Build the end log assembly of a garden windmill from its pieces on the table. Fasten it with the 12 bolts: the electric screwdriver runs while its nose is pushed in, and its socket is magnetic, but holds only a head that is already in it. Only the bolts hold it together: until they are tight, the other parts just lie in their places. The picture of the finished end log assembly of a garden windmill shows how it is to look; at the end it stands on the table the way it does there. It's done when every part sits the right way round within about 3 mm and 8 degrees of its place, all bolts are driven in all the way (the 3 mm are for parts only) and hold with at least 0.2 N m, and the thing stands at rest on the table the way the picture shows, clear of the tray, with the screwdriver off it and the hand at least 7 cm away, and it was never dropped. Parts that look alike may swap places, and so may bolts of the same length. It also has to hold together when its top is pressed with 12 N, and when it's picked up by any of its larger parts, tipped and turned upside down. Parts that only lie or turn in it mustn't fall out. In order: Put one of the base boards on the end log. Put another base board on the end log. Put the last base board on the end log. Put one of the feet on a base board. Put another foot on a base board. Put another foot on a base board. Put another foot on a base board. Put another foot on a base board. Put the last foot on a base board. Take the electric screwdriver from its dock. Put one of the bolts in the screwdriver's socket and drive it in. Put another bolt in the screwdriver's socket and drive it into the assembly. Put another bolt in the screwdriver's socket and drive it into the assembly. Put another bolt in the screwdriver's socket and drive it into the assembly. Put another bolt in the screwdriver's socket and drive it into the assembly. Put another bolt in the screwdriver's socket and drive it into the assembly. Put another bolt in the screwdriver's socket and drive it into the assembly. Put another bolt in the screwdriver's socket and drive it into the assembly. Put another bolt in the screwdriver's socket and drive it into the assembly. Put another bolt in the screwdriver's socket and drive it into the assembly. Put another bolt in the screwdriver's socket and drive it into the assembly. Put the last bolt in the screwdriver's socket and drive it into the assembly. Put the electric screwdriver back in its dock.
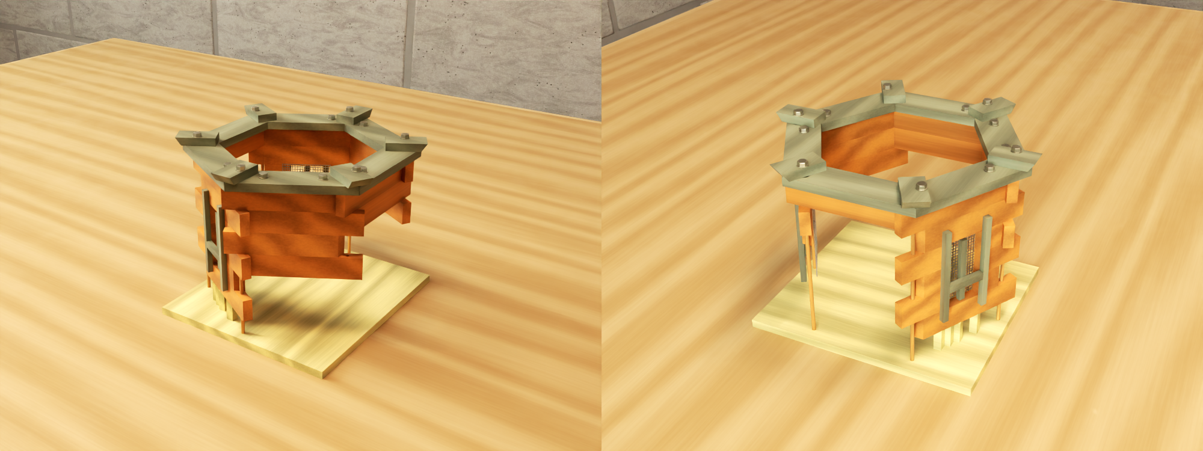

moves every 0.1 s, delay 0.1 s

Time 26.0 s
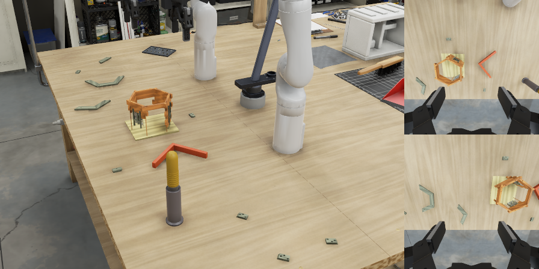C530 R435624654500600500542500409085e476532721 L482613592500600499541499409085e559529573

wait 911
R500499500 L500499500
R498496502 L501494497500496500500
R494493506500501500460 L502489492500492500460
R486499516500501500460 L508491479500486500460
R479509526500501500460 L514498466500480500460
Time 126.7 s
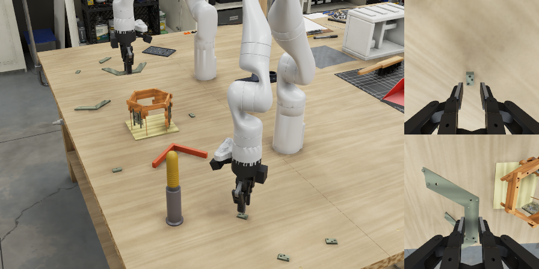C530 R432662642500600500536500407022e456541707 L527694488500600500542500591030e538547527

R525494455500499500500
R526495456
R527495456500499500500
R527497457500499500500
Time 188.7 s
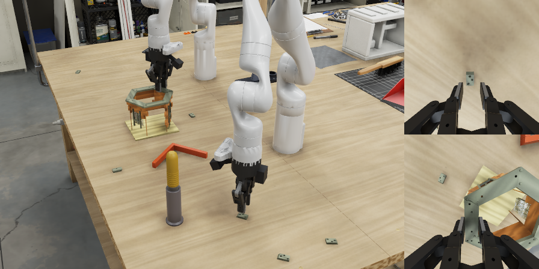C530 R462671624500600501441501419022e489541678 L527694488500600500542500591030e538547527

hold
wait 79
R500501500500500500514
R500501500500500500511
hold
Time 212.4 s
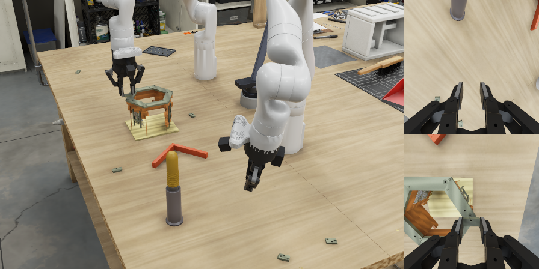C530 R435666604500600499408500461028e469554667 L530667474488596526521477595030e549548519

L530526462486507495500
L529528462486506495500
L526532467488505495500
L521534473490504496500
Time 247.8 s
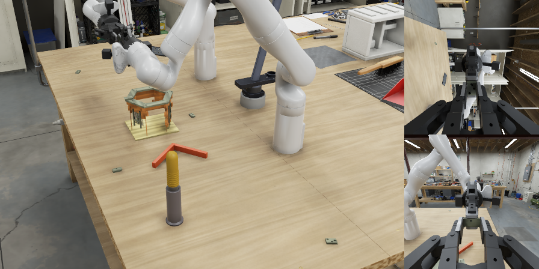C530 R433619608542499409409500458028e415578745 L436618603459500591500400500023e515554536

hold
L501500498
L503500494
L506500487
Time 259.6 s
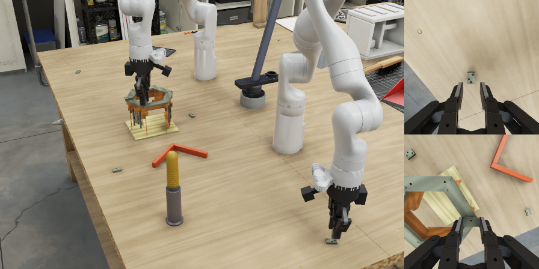C530 R451668593500600500488500401028e464559664 L582694464500600500505500600030e568552510

hold
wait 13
R500502500
R500503500
R501503501
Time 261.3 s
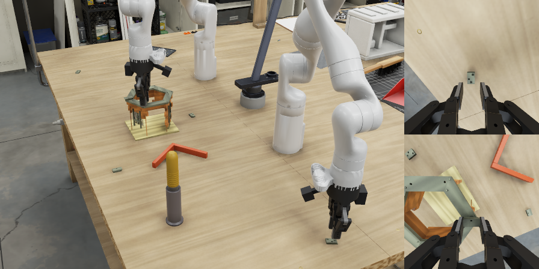C530 R450669592500600501488501401028e464559663 L582694464500600500505500600030e568552510

R501502500
hold
hold
hold
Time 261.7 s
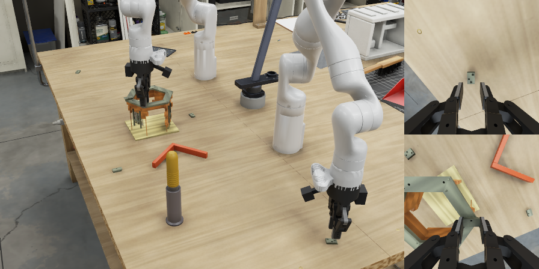C530 R451669592500600501488501401028e464559663 L582694464500600500505500600030e568552510

hold
hold
hold
hold
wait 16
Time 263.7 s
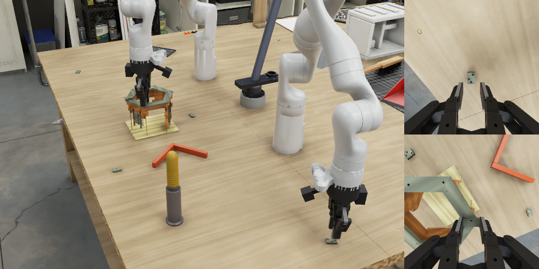C530 R451670592500600501488501401028e464559663 L582694464500600500505500600030e568552510

hold
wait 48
R500501501500500500514
R500501501500500500512
hold
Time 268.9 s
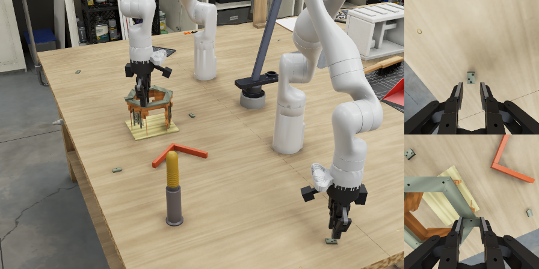C530 R451670593500600501488501401028e464559663 L582694464500600500505500600030e568552510

hold
hold
hold
R500496499 L500502500
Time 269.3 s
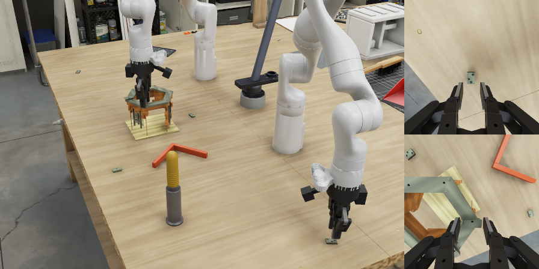C530 R451670593500600501488501401040e464559663 L582694464500600500505500600030e568552510

R500491499 L499505500
R500482500499500500500 L498510500
R499470501497501499500 L497513499
R497461502493503497504 L498514500
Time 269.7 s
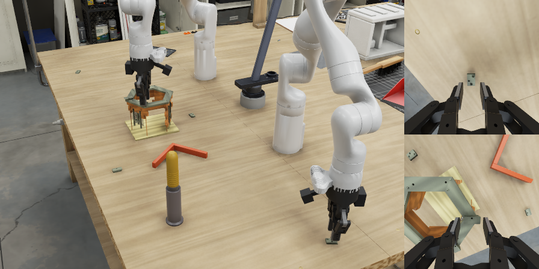C530 R451666593500600500488500401040e465558664 L582696464500600500505500600030e568554508

R495456504488504494500 L499512500
R493457506483506491500 L501507501
R494457505480507488500 L501503500
R495459506479507487500e493478556 L500501500500500500470
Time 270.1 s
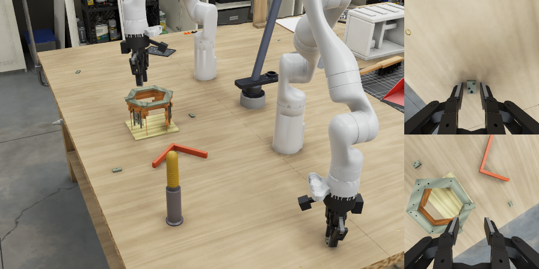C530 R449651594505599487484488402044e463548680 L581701463500600501505499600030e568556505

R494459506478507486500
R492460507478507485500
R490461509480507485500
R489460510480506485500
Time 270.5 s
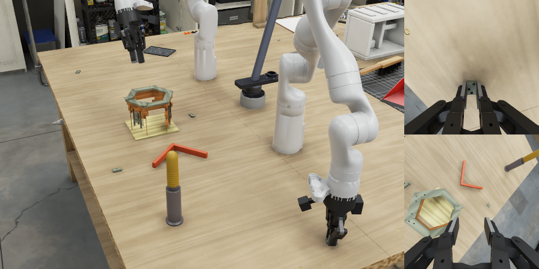C530 R447632597521586454468461414044e461540703 L581702463500600501505499600015e568556505

R489459510480505485500
R488461511480505484500
R488462514480504483500e485505537
R485466519479504482500 L501498500
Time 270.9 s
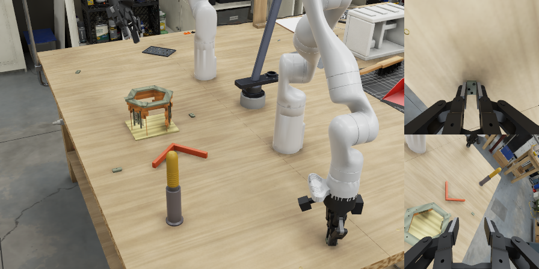C530 R443614601531564430452447430044e458539721 L581702464500600501505499600015e568556505

R482471524479503482500 L501492500
R478481527479503481500 L499484502
R477500527479502481500e444543546 L493473507501500501500
R480519525480501482500 L485465513504500502500
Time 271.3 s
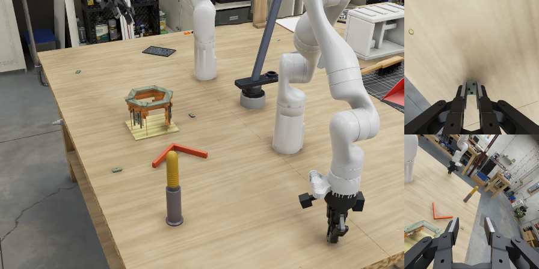C530 R436602611539533414435444449044e449544736 L581698464500600500505500600015e568554507

R484532519483501485500e435566536 L475462519507500503500
R490535510487500488500 L468465525510500504500
R497530500493500493500 L464469529511501505500
R502521491497500497500 L463471531512501505500
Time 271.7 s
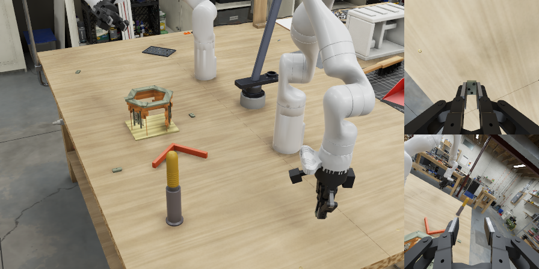C530 R429613618541503409423448463044e424568751 L572683472496600509505491600015e564547518

R505510488 L461475533513501506500e489494511
R503504491 L460476532513500506500
R502500494 L460477533513500506500
L460476533512501506500
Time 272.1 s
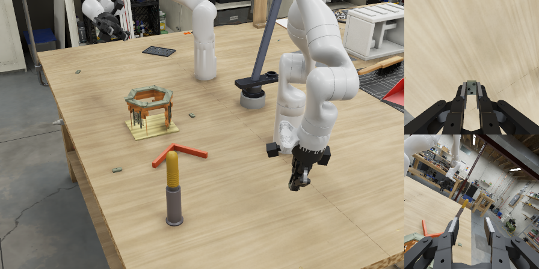C530 R430619615541499409421449465044e418575749 L556672485489596525507476597015e560543524

L460476534512501506500
L461477534513500506500
L459478535513500506500
L459480535512501506500
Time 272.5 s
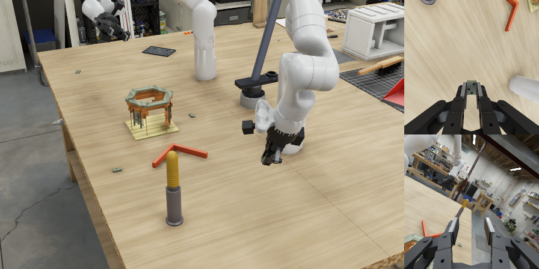C530 R430619614541499409421449465044e418575749 L540662499482589541510461591015e558541528

L458480537512501506500
L459481537512500506500
L459481537512500506500
L460481536512500506500
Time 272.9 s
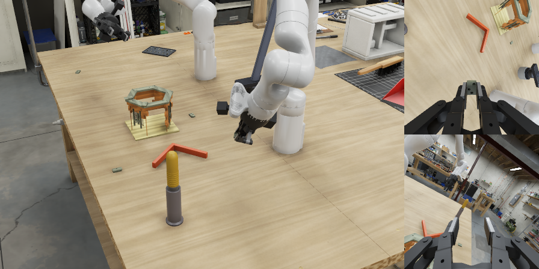C530 R430619614541499409421449465044e418575749 L522653515475580555514447583015e556540530

L460482536513500506500
L461482535512500506500
L463481535512500506500
L464479535512500507500
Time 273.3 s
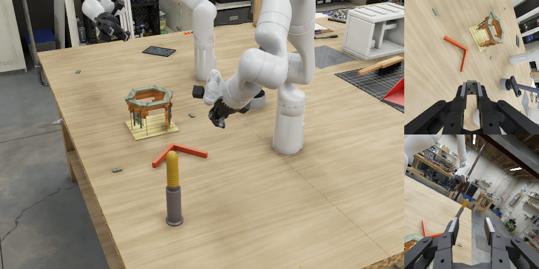C530 R430619614541499409421449465044e418575749 L506645530470567568519434573015e552541531

L461480535512500507500
L459482535512500506500
L460484536512500506500
L462484536512500506500
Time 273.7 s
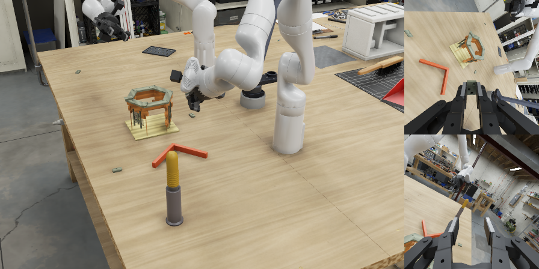C530 R430619614541499409421449465044e418575749 L490637545466552578525425561015e548542531

L462484535512499506500
L461484534512499506500
L462485535511499506500
L462486537511499506500e479509498
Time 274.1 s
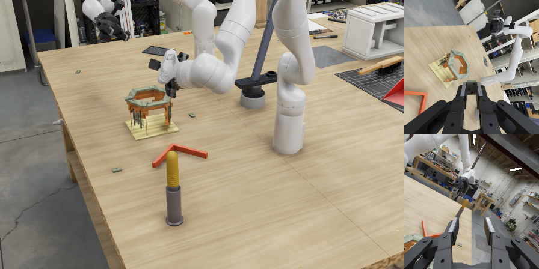C530 R430619614541499409421449465044e418575749 L473630560462535586532418548015e542544529

L461486539512499506500
L460488539512499506500
L461489539511499506500
L462490538511499506500
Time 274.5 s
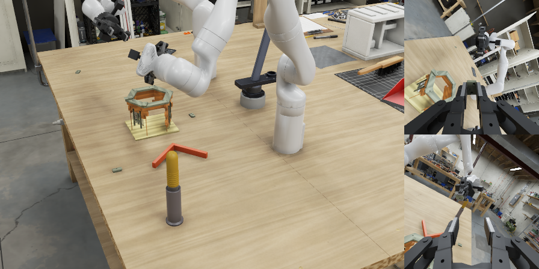C530 R430619614541499409421449465044e418575749 L459625574461519590538414535015e532549528

L463493536509499505500
L466495535507499504500
L473495532505499503500
L481495527
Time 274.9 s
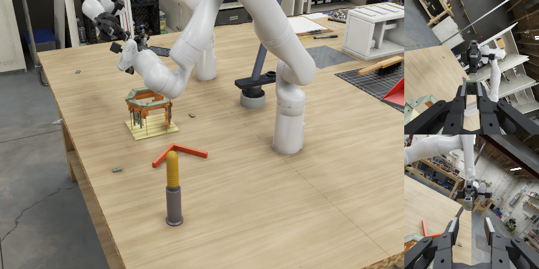C530 R430619614541499409421449465044e418575749 L443621590460504592544413523015e520556527

L488497519
L494499512
L498501505
L499501501
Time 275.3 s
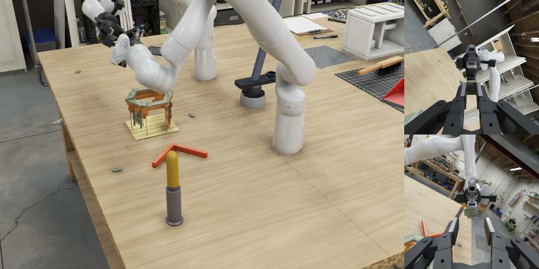C530 R430619614541499409421449465044e418575749 L436619601460500591546413520015e516556530

hold
hold
hold
L500500500
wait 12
R501500498
R502500496499499499500
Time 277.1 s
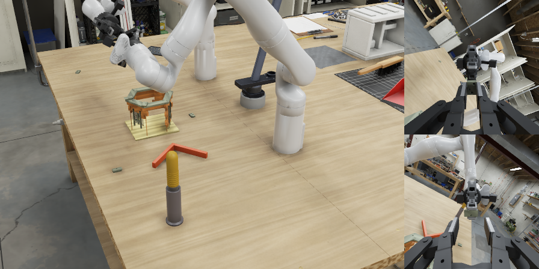C530 R430619614541499409421449465044e418575749 L436619602459500591546413520015e516556530

R505500492498499498500
R506501488498499498500
R508500486498499499500
R506500488
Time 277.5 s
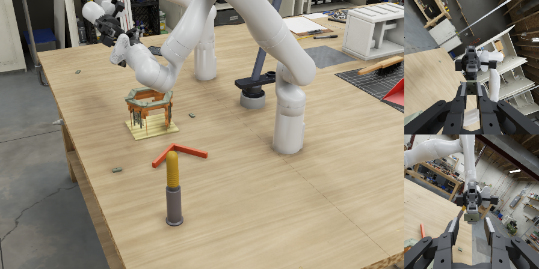C530 R432619610543496410421450465044e415578747 L436619602459500591546413520015e516556530

R504500491499500499500
R503500494
R500500497
hold
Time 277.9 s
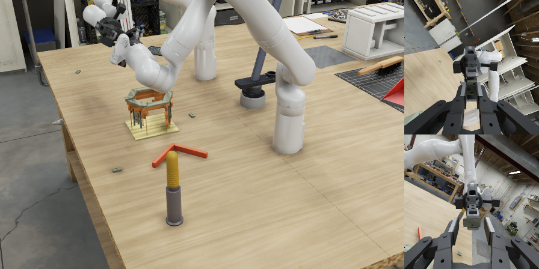C530 R434619607543495410420450465044e413580744 L436619602459500591546413520015e516556530

hold
R500500500500500501460
R500500500500500501460
R500500500500500500460
R500501500500500500460
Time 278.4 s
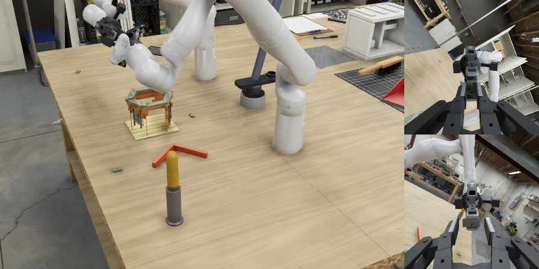C530 R434619606543495410421450465040e413580743 L436619602459500591546413520015e516556530

hold
R500500500
hold
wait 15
L500500500500500500514
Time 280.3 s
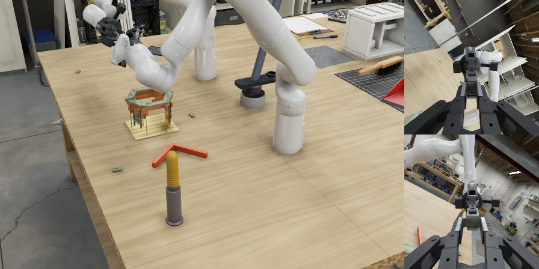C530 R434619606543495410421450465028e413580744 L436619602459500591546413520015e516556530

L500500500500500500513
hold
hold
L501500498
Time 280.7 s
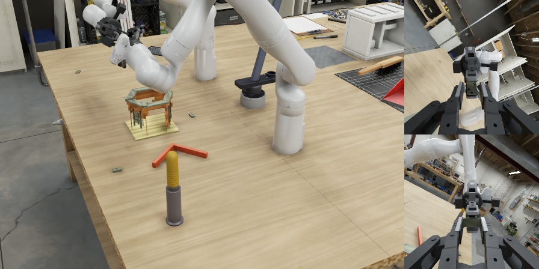C530 R434619606543495410421450465028e413580743 L436619602459500591546413520028e516556530

L503500493
L507501485
L511500475
L513502467498500498500
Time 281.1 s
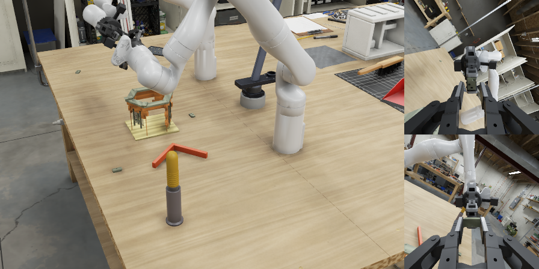C530 R434619606543495410421450465028e413580743 L438619597459500591546413521028e518556529

L511509463495500495500
R500501502501500501500 L509517462491500491505
R499503508504500503500 L506524463486500487500
R499506514508500507500 L503526465482499485500
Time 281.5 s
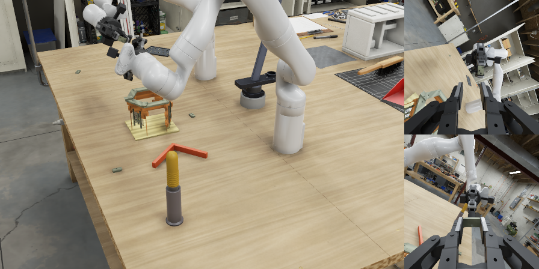C530 R434620607543496410421449465028e413580744 L443624582459513590537412529034e523555526

R503510518513500512500 L498529467480498483497
R510515519517499515500 L496531469479498483500
R513518518520498518500 L495534472479497483500
R514520516521497519500 L495536473479496483500
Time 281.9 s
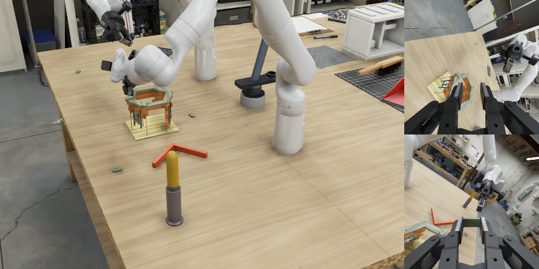C530 R436625615542522412431444454028e425564745 L442637568464546581515417554030e524550532

R516521515522497519500 L494537475478495483500
R515522514522497518500 L493538476478495483500
R516522512522495518500 L491539478478495484500
R515522511522494518500 L491541479477494485500e474505533
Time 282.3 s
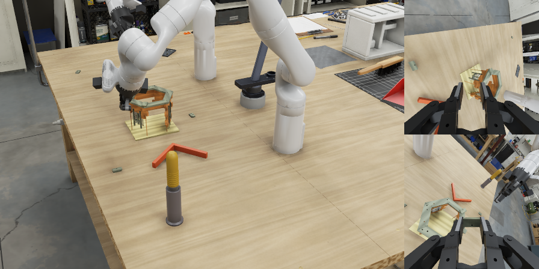C530 R442634621535557426448446434028e447544736 L440652557474575560493436577030e519549541

R515521510522494517500 L492540482477493486500
R513520510522495516500 L493538484478493487500
R512520509521495515500 L494538486479494488500
R511520508520494514500 L493537489480494489500
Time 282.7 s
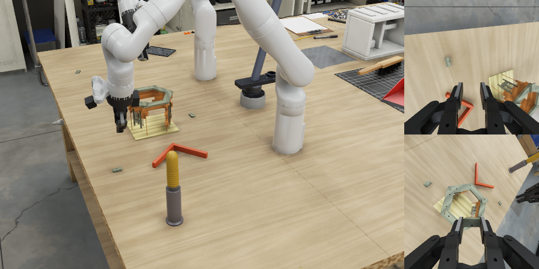C530 R448643625523584450466459415028e464536723 L436669549486594532475465590030e508552554

R511519507519494513500 L494536491481495490500
R511519507519494512500 L495536493484495492500
R510521506519494512500 L496535494486496494500
R509525506520493511500 L498534496490497496500
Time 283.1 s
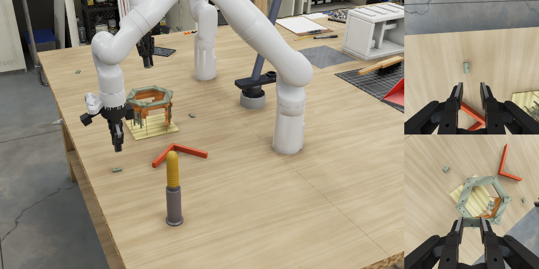C530 R452651628510597476479479404028e471534712 L434684544497600508464492593030e496560566

R508528504518494510500 L499529499494499497500
R506528503513496507500 L500521498
R505526502507498504500 L499512500
R504521501503499501500
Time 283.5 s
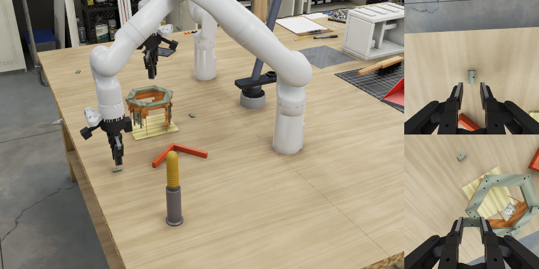C530 R455662630500600498487498401028e470538697 L433694543500600500463500593030e489567571

R503513500
R501506500
hold
L500500500
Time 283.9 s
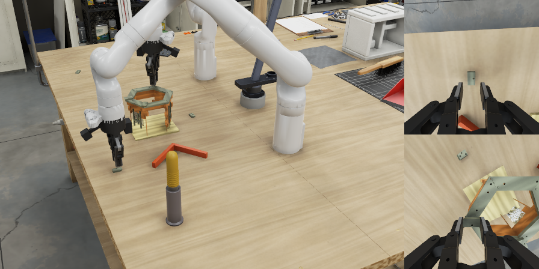C530 R455666630499600500488500401028e468540693 L434695543500600500463500593030e489568571

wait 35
R500502500500499498500
R499504500500498496500
R499506501
R500505500500500498500
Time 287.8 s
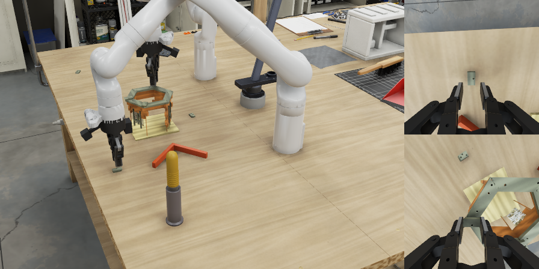C530 R455667630501600500489500401028e467541692 L434695543500600500463500593030e489567571

hold
hold
hold
hold
hold
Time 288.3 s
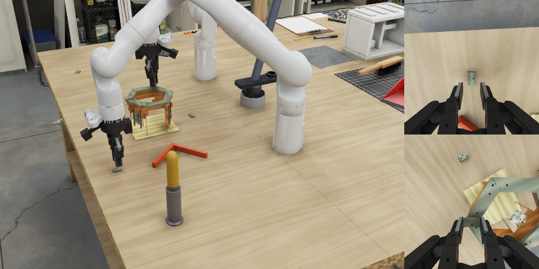C530 R455669630504600500489500401028e465542692 L434695543500600500463500593030e489567571

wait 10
R500501500
R500502500
R500503500
R500503500
hold
